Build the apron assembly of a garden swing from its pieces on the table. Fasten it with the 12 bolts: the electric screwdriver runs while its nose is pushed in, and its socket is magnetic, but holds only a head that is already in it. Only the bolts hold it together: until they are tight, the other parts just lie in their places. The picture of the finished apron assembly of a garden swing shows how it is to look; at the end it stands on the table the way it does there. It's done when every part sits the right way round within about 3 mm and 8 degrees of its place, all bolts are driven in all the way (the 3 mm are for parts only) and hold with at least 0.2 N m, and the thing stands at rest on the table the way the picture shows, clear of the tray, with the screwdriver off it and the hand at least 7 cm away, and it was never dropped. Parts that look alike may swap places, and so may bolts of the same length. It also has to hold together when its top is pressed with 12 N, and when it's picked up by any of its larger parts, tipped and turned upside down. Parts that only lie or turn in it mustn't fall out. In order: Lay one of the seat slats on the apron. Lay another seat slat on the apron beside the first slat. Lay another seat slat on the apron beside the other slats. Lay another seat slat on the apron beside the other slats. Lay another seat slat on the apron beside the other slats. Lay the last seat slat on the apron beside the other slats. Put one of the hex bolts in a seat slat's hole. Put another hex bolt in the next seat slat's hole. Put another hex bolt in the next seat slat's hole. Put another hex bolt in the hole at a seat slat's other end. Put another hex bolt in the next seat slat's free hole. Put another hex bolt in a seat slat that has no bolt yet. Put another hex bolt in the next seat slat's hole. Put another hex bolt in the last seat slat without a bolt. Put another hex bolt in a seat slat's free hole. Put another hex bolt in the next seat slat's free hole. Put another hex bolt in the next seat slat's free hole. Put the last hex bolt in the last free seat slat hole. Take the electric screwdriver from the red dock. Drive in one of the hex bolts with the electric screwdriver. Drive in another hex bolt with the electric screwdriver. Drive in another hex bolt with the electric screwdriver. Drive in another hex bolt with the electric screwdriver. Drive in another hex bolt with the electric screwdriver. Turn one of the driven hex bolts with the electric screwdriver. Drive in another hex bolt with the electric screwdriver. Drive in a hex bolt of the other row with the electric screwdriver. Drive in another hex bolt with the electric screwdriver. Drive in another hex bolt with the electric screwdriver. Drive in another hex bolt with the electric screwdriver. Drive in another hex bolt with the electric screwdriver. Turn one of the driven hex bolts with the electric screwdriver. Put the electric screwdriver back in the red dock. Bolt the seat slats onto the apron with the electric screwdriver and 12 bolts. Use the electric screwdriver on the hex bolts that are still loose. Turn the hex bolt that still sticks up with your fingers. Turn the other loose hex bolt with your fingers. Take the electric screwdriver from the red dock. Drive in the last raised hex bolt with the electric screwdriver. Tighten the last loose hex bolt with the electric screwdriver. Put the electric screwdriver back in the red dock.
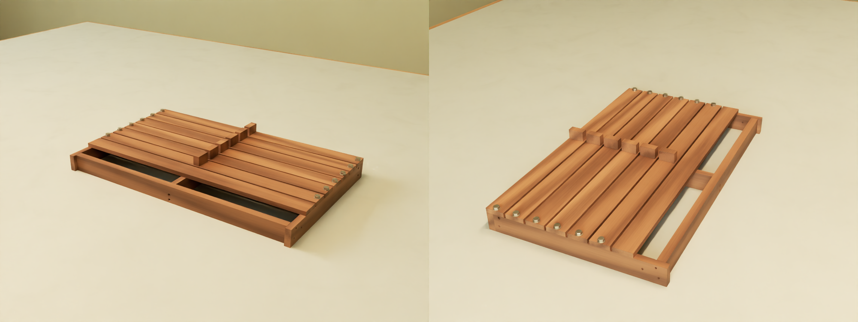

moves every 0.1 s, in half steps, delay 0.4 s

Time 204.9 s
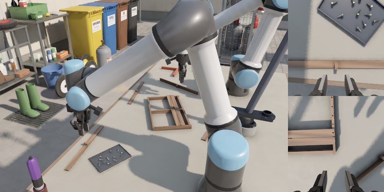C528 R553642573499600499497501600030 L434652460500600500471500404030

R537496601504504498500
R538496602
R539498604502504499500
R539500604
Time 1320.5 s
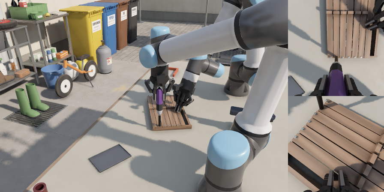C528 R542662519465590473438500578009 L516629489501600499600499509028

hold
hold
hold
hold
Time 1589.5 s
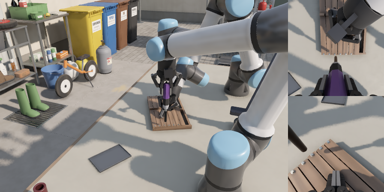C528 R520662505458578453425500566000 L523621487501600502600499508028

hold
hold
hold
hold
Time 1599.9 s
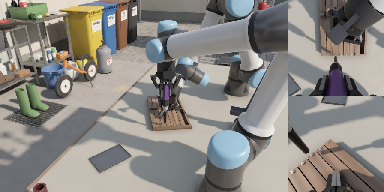C528 R520662505458578453425500566000 L522624488501600502600499508028

hold
hold
hold
hold
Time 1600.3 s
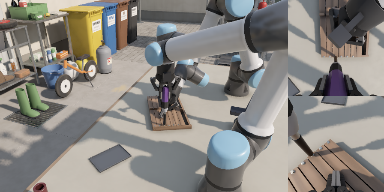C528 R520662505458578453425500566000 L522626488501600502600499508028

hold
hold
hold
hold
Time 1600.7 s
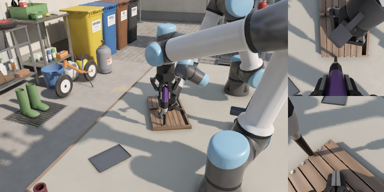C528 R520662505458577453425500566000 L522626488501600502600499508028

hold
hold
hold
hold
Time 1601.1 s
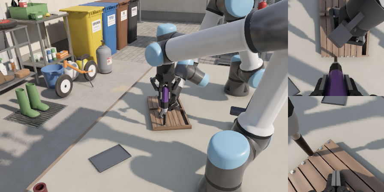C528 R520662505458577453425500566000 L522626488501600502600499508028

hold
hold
hold
hold
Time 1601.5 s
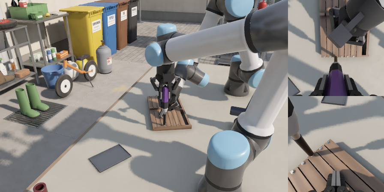C528 R520662505458577453425500566000 L522626488501600502600499508028

hold
hold
hold
hold
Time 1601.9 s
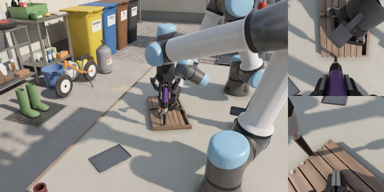C528 R520662505458577453425500566000 L522626488501600502600499508028

hold
hold
hold
hold
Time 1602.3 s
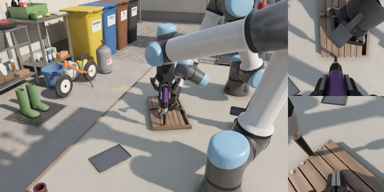C528 R520662505458577453425500566000 L522626488501600502600499508028

hold
hold
hold
hold
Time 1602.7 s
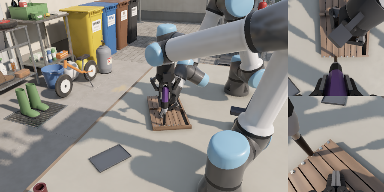C528 R520662505458577453425500566000 L522626488501600502600499508028

hold
L500502500
L500506500
L500508500
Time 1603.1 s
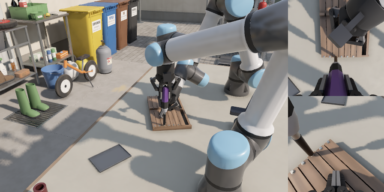C528 R520662505458577453425500566000 L522626488501600502600499508028

L500508500
L500504500
L500502500
hold
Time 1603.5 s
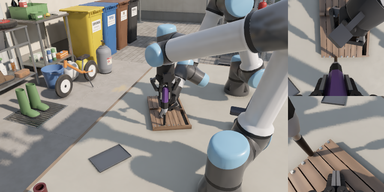C528 R520662505458577453425500566000 L522627488501600503600499508028

hold
hold
hold
hold
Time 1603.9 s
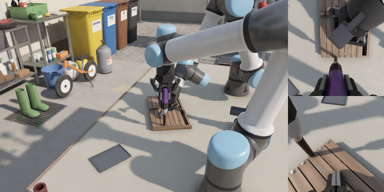C528 R520662505458578453425500566000 L522627488501600502600499508028

hold
hold
hold
hold
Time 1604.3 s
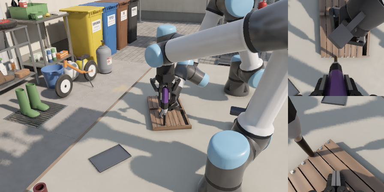C528 R520662505458577453425500566000 L522627488501600502600499508028

hold
hold
hold
hold
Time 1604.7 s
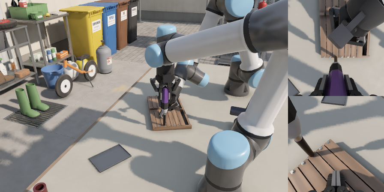C528 R520662505458577453425500566000 L522627488501600502600499508028

L500504500
L500508500
L500510500
hold
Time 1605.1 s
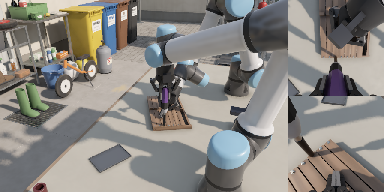C528 R520662505458577453425500566000 L522627488501600502600499508028

L500510500
hold
L500508500
L500510500
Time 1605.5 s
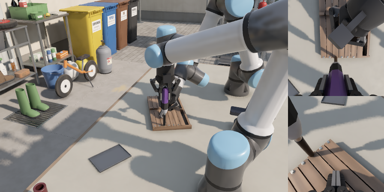C528 R520662505458577453425500566000 L522628488501600502600499508028

hold
L500510500
hold
L502512499
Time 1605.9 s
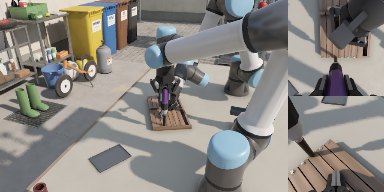C528 R520662505458577453425500566000 L522629488501600502600499509028

hold
hold
hold
hold
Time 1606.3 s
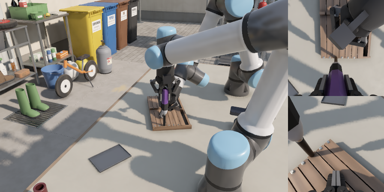C528 R520662505458577453425500566000 L522629488501600502600499509028

hold
hold
hold
hold
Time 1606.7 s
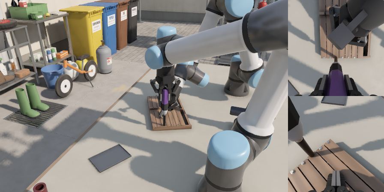C528 R520662505458577453425500566000 L522629488501600502600499508028

hold
hold
hold
hold
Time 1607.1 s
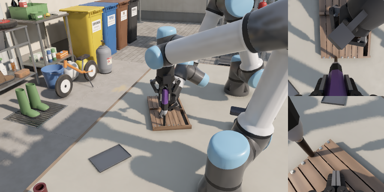C528 R520662505458577453425500566000 L522629488501600502600499508028

hold
hold
hold
hold
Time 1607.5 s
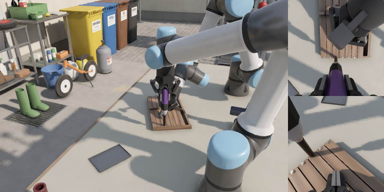C528 R520662505458578453425500566000 L522629488501600502600499508028

hold
hold
hold
hold
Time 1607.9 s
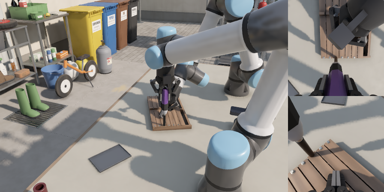C528 R520662505458577453425500566000 L522629488501600502600499508028

hold
hold
hold
hold
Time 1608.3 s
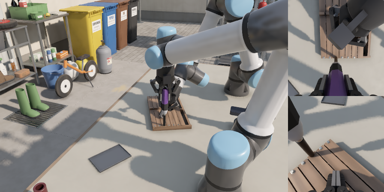C528 R520662505458578453425500566000 L522629488501600502600499508028

hold
hold
L502514499
hold
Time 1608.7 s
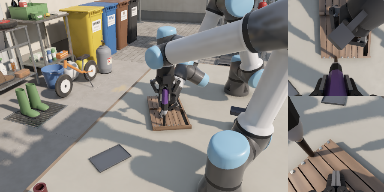C528 R520662505458577453425500566000 L522629488501600502600499508028

hold
L501512497
hold
hold
